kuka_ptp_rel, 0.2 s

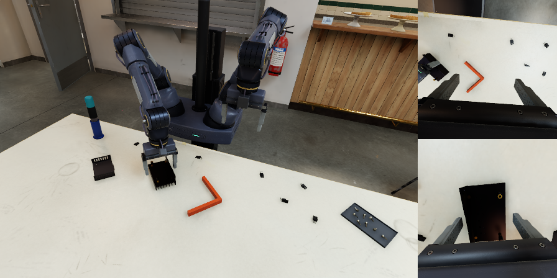R joints -24 55 8 84 -30 56 6, 484 35 803, 0 0 -100, 69 -72 0, 100. L joints -4 5 -5 93 -20 82 2, 401 306 1032, 0 0 -100, 0 100 0, 110. Torso joints 430. Base. Camera 1065 396 1420, -78 -24 -57, -33 94 6

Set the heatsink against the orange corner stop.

R: PTP_REL {A1 0.21, A2 1.08, A3 -0.43, A4 0.40, A5 -0.43, A6 -1.56, A7 0.28}
